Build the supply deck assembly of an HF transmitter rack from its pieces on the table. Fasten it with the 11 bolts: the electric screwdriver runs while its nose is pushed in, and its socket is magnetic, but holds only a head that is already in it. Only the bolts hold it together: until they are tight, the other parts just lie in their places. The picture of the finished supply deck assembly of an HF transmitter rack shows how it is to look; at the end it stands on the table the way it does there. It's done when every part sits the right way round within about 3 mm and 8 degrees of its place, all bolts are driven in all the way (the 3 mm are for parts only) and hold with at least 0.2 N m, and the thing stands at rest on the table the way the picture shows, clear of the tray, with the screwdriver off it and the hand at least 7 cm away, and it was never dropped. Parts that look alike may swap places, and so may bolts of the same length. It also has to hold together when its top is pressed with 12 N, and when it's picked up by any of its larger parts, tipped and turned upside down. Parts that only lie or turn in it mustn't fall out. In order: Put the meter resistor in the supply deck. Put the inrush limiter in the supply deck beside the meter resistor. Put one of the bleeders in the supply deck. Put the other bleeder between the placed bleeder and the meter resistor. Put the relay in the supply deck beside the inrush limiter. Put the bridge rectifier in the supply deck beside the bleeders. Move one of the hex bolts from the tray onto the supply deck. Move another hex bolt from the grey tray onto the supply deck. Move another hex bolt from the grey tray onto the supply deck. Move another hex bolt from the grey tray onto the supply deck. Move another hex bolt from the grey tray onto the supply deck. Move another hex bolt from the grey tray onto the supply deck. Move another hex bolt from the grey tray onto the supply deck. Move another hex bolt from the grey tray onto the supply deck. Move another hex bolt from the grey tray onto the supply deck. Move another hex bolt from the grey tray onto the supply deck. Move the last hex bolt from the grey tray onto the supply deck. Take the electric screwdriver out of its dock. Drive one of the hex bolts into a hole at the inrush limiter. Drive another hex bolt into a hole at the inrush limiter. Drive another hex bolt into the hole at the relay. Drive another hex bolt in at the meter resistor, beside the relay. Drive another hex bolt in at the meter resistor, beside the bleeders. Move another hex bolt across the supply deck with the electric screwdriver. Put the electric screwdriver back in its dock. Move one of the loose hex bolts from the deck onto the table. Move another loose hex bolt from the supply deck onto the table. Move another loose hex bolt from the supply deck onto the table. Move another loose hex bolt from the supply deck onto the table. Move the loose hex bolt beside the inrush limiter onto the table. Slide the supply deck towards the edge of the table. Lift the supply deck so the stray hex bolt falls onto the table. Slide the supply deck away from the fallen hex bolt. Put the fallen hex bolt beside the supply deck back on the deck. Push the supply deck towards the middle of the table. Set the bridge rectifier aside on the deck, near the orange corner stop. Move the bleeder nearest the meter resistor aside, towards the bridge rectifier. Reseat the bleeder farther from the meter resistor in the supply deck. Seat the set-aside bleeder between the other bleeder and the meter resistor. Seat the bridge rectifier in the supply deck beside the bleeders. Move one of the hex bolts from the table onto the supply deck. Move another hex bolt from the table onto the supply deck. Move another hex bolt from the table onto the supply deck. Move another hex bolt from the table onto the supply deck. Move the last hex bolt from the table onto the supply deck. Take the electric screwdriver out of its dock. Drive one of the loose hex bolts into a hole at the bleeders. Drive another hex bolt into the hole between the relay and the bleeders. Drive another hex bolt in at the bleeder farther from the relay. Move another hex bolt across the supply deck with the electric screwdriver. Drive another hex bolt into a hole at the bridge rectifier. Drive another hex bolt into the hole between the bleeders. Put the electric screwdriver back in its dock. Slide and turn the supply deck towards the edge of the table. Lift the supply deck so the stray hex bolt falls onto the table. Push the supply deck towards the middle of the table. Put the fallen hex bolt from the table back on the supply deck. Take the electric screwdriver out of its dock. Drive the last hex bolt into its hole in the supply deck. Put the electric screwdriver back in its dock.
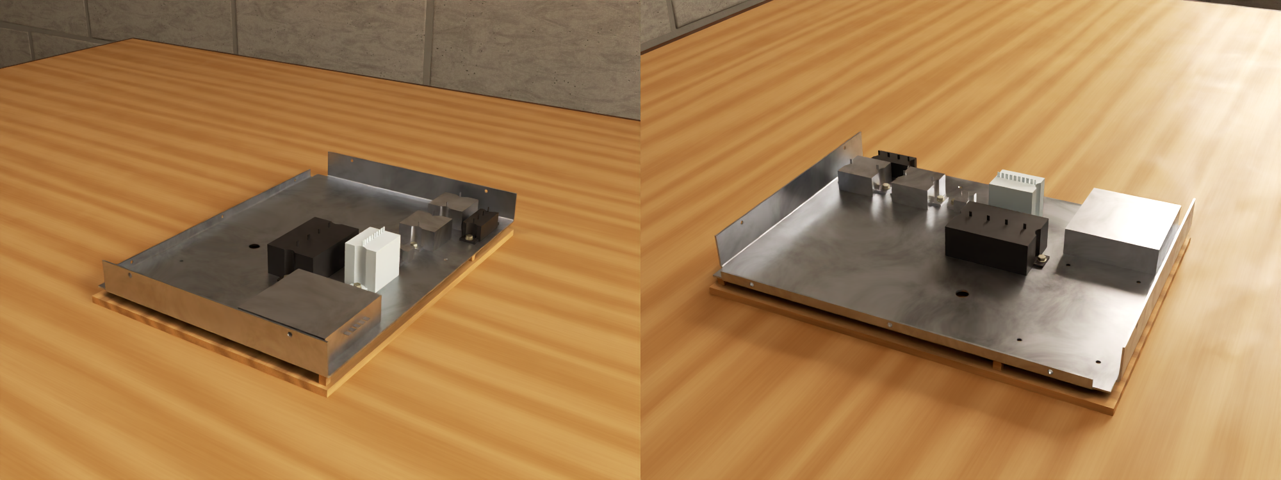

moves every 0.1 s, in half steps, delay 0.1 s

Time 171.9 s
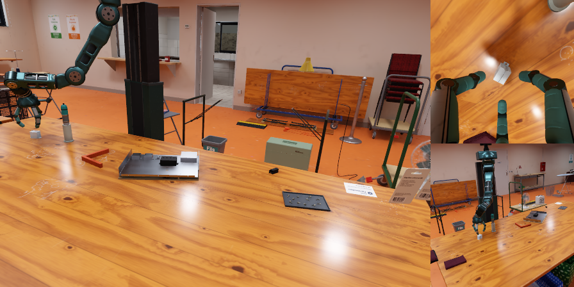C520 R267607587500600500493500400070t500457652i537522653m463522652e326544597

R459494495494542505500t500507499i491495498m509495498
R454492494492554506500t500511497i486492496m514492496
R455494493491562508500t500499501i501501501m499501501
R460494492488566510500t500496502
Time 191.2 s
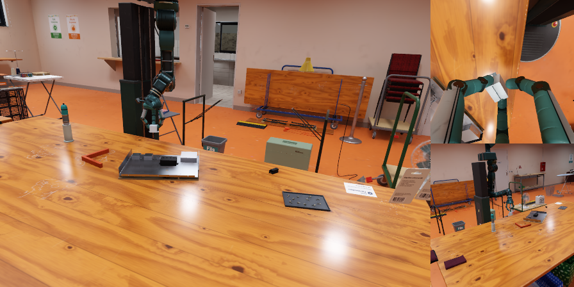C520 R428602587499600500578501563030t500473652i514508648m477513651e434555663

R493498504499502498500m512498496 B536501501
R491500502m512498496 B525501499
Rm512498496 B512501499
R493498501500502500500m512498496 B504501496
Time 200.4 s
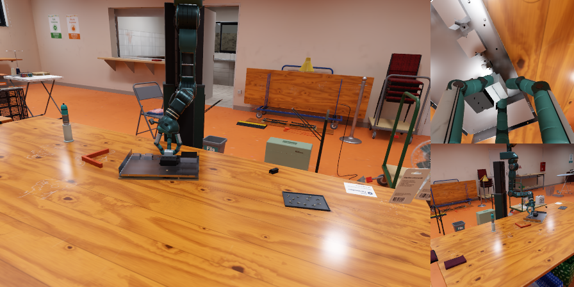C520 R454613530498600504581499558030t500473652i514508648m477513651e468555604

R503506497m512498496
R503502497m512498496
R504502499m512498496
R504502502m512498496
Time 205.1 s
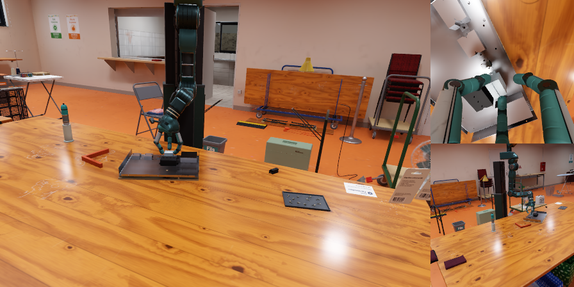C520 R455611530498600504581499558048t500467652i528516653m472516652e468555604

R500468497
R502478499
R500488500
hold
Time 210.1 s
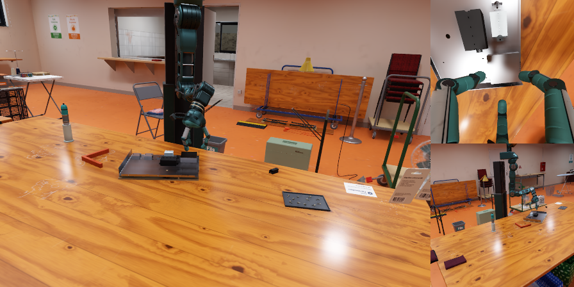C520 R485604526497600503550499587069t500457652i537521653m463521652e466556598

R611508483499456496500
R611506486499456496500
R609502487500456497500
R611498486500456497500
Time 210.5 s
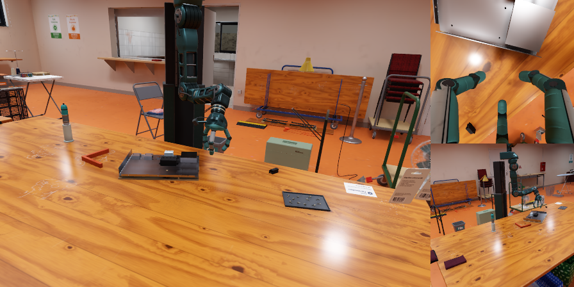C520 R508606523497600502520499598070t500457652i537522653m463521652e471556590

R611500483499456496500
R611504483499454496500
R608504483500456497500
R607498481500456497500
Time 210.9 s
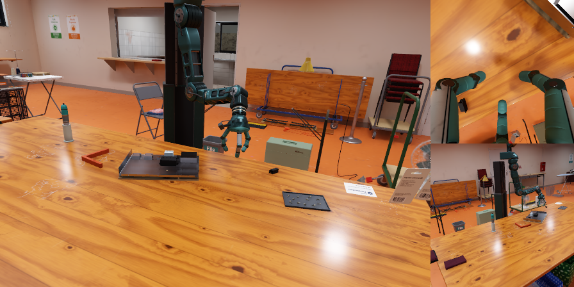C520 R531606520497600501487499599070t500457652i537522653m463521652e482554581

R607498484499456496500
R605500488499456496500
R593502490499462496500
R579500489500468497500
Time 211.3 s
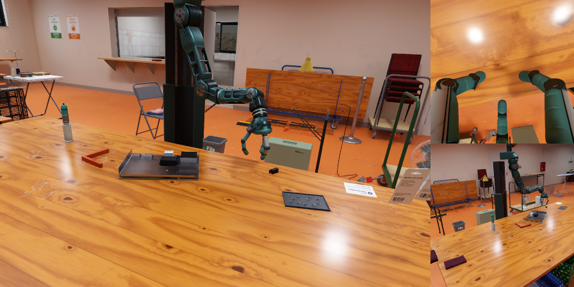C520 R554606517498600500457499590070t500457652i537522653m463521652e495549573

R558502491500476497500
R538500492500484497500
R517502496499492498500
hold
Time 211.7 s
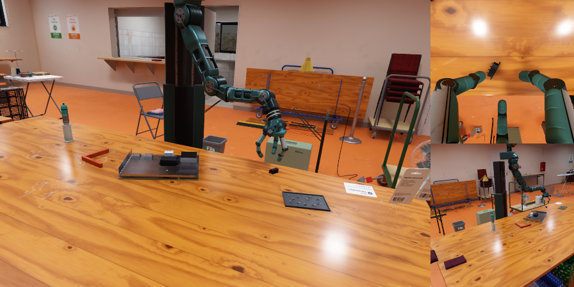C520 R567607515499600500441499580070t500457652i537522653m463521652e504544568

hold
hold
hold
hold
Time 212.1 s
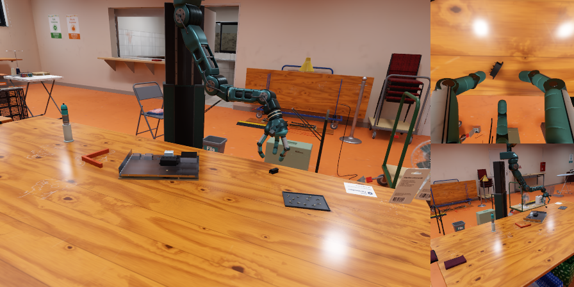C520 R568607515500600499440500580070t500457652i537522653m463521652e504544567

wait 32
R500504500
R500512500
R500522500
R499530498500502500500
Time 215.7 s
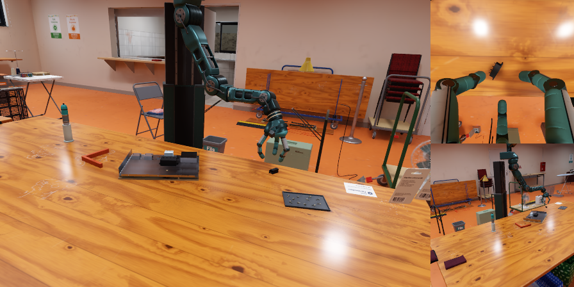C520 R568608515499600499440500580070t500457652i537522653m463521652e504544567

R497536500
R498540501
R500538503
R501532502
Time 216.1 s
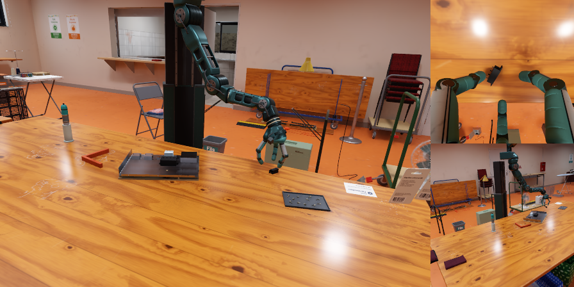C520 R568615515499600500440500580070t500457652i537522653m463521652e505543567

R503522500
R503512500
hold
R500502500
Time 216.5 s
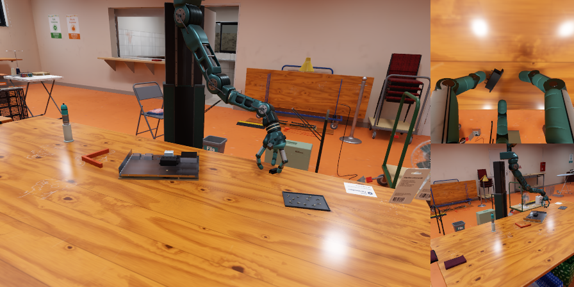C520 R568620515499600500440500580070t500457652i537522653m463521652e507541566

hold
hold
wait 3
R497498505
R492498509
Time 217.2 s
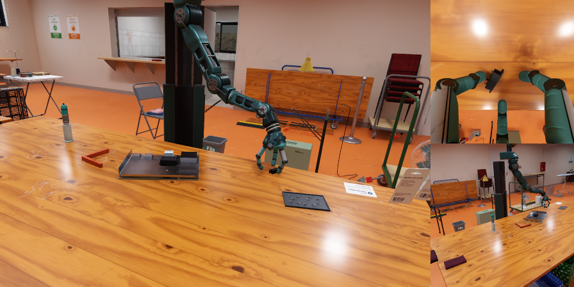C520 R568621515499600499440500580070t500457652i537522653m463521652e507541566

R491496510
R491494510
R492494509
R491496510
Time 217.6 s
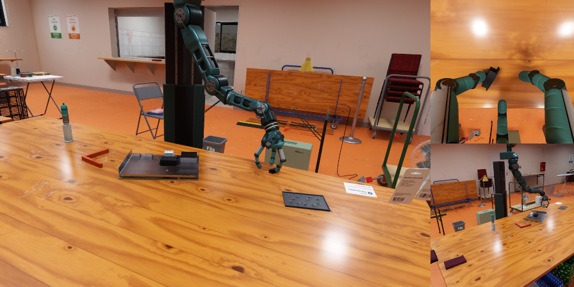C520 R566620517500600499440500580070t500457652i537522653m463521652e504544568

R492498512
R492498512
R492498512
R492498512
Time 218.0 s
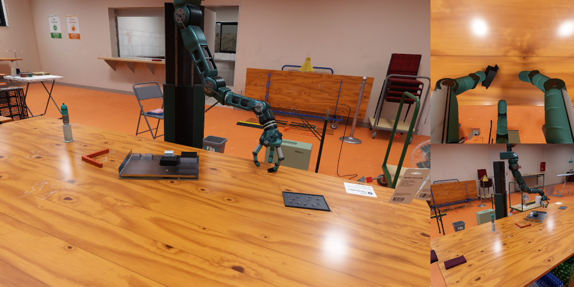C520 R565619519500600499440500580070t500457652i537522653m463521652e502546570

R492498512
R492498512
R494492508
R497488505
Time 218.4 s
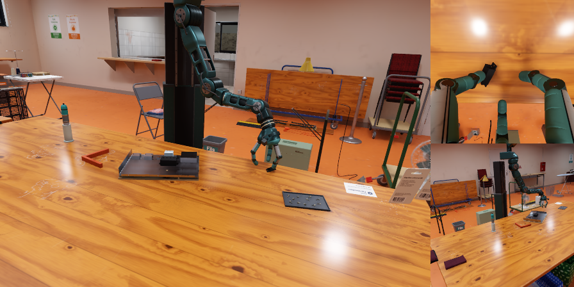C520 R563618521500600499440501580070t500456652i537522653m463521652e499547572

R502486499
R506486492
R513478481
R517472473
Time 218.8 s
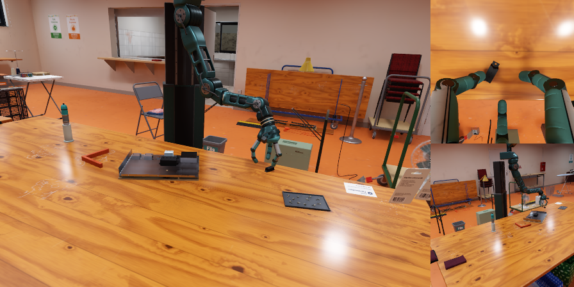C520 R563616521499600499440500580070t500457652i537522653m463521652e499547572

R518466472
R518468475
R516474479
R510482484
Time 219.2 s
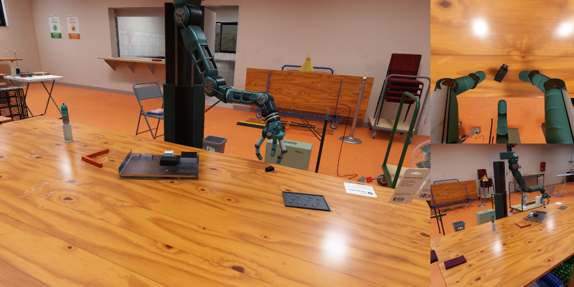C520 R567609516500600499440500580070t500457652i537522653m463521652e503545569

R505490491
hold
hold
hold
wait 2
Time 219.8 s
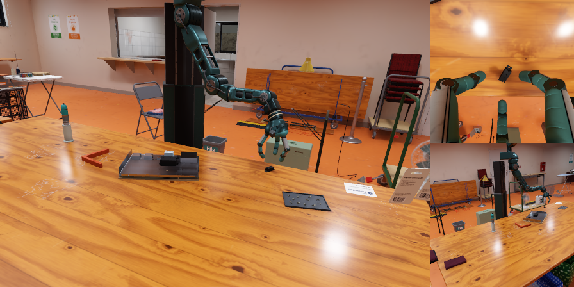C520 R568607514499600499440500580070t500457652i537522653m463521652e505543567

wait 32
R495498507500502500500
R490498516500506500500t500502500i498499500m502499500
R478500534500510500500t500505500i495497500m504498500
R468500550500512500500t500505500
R456498563500516500500t500501500i498499500m502499500
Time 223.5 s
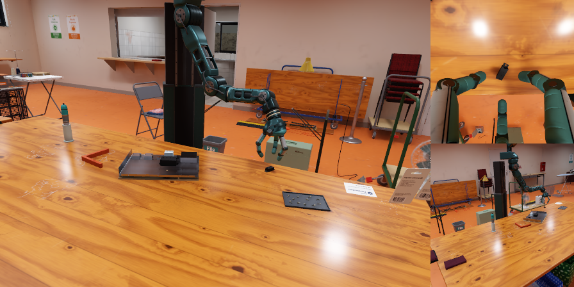C520 R566607517500600499444500583066t500459652i536521653m464521652e502545570

R445498572500522500500t500505499i494496498m506496499
R440500578500524500500t500509498i489494497m511494497
R441502583501524502500t500510497i488493496m512493496
R443504584501522502500t500497501i504502501m497502501
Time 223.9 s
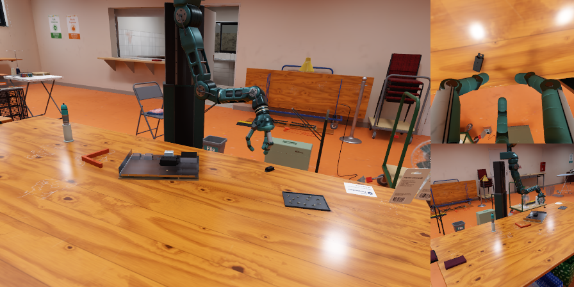C520 R555606532500600499456501590050t500466651i528516651m471517651e490552581

R443506584501524502500
R443504584501524502500
R444504586501524502500
R445504584501524502500
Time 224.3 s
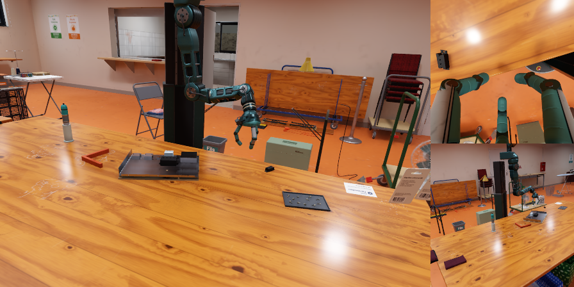C520 R543607550500600499472501596056t500463652i531518652m469518652e477556590

R446504582503524500500
R446500579503522500500
R446498573501522502500
R453498565501520502500
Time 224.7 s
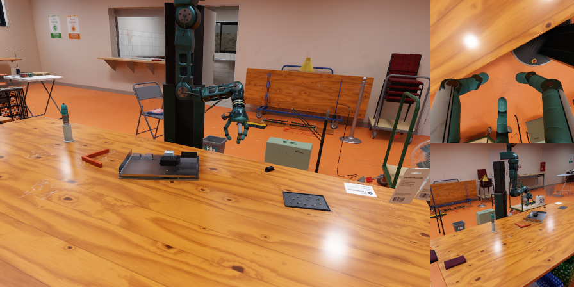C520 R532607567500600499489501599057t500463652i532518652m468518652e464556594

R462502558501516502500
R475500542501510502500
R486498527504506502500
R493498514504504502500
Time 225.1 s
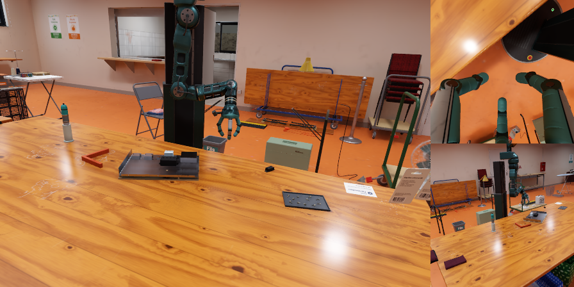C520 R523607579500600498501502600057t500463652i532518652m468518652e458555593

hold
hold
hold
hold
hold
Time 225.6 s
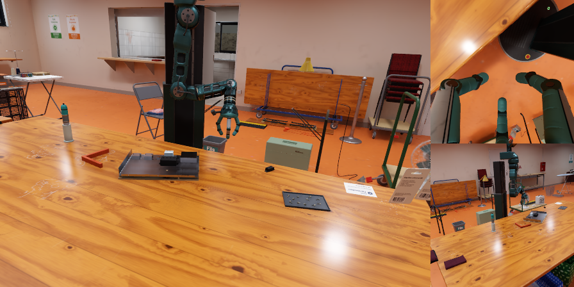C520 R523606580500600500503500600057t500463652i532518652m468518652e458555593

B499500501
R503500503 B497500507
R505500509500496500500 B494500518
R507500515500492500500 B490500529
R508500519499490498500 B486499539
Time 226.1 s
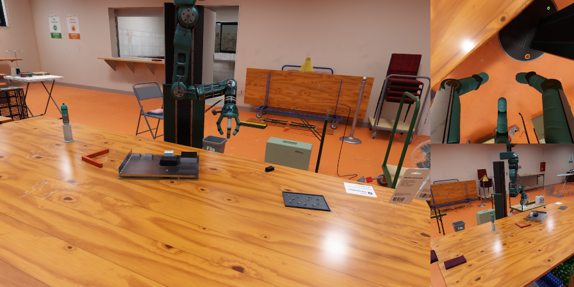C520 R523607583500600500500500600057t500463652i532518652m468518652e458555594

R509500524499492498500 B482499549
R508500522500492500500 B479499557
R507498520500492500500 B477499563
R505498519500492500500 B475498570
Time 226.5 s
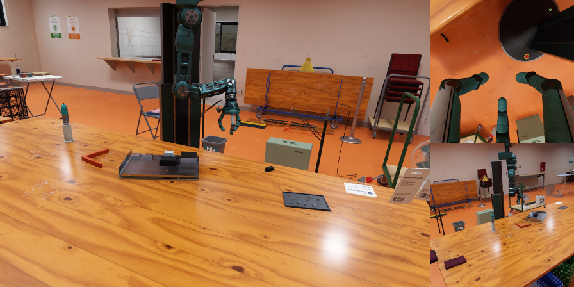C520 R526607603500600500480500598057t500463652i532518652m468518652e460556600

R503500516500492500500 B472498576
R502500514500494500500 B471498579
R499500511500496500500 B470498581
R499500508 B470498583
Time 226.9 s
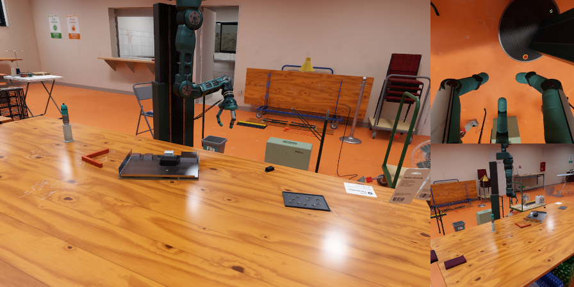C520 R524607631500600499454501589057t500463652i532518652m468518652e461556610

R500500503500498500500 B470498582
B471498580
R500500497 B472498577
R501500494500502500500 B473498572
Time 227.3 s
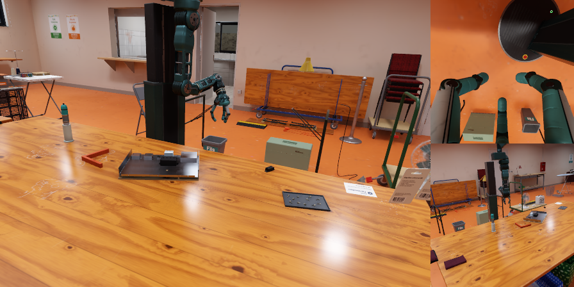C520 R514607658500600499434501575057t500463652i532518652m468518652e458556622

R501500492500504500500 B475498567
R503500487500506500500 B478498559
R506500485501506502500 B482499550
R507500481501506502500 B485499540
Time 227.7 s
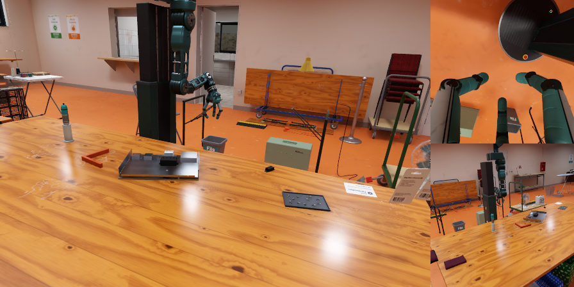C520 R501607676500600499421501562057t500463652i532518652m468518652e453556630

R509500480500508500500 B488499532
R509500480500508500500 B492499522
R510500481500508500500 B496499511
R512500480500510500500 B503499503
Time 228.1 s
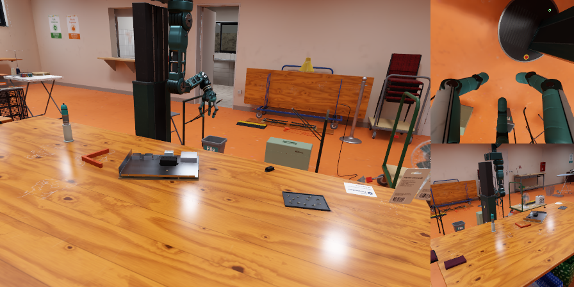C520 R495607680500600499419500558057t500463652i532518652m468518652e449556633

R510500481500510500500 B513499500
R507500486 B527499501
B539500503
B550500504
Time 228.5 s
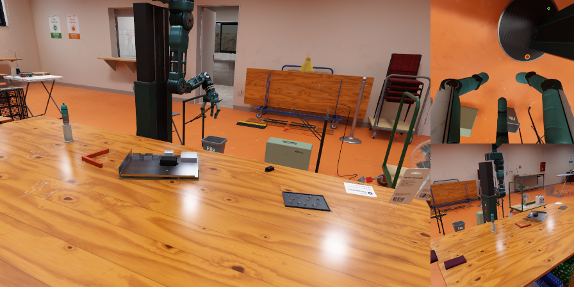C520 R500606675500600499422501563057t500463652i532518652m468518652e452555630

B558500503
B563500502
R502500499 B565500502
B563500501
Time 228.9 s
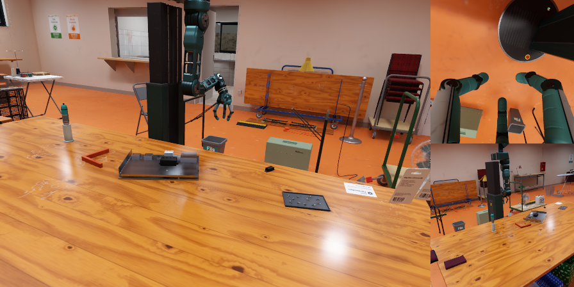C520 R522607665500600499422500563057t500463652i532518652m468518652e473555620

B559500501
B552500501
R498500501 B542500501
B530500501
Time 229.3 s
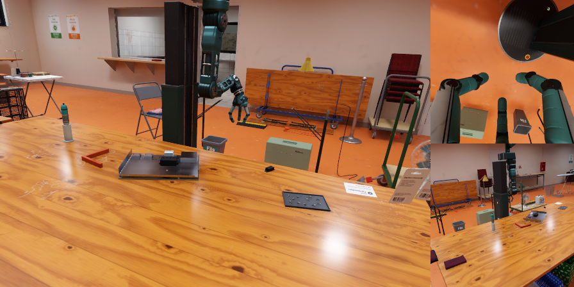C520 R545607654499600500422500563057t500463652i532518652m468518652e496555609

B516500501
R496498501499502498500 B505500499
R497498500 B502500492
R501498494502504499500 B504500482
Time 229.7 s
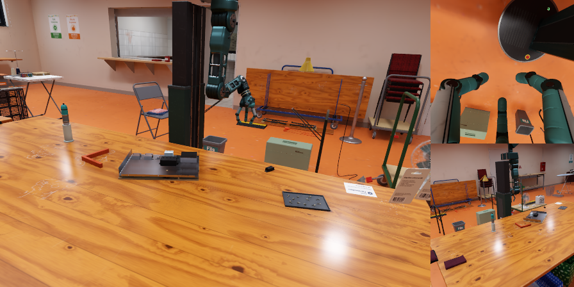C520 R553607650499600499422500563057t500463652i532518652m468518652e504555606

R507500486500506500500 B508500474
R510502481500508500500 B511500467
R509502482500508500500 B514500460
R506500485500506500500 B516500454
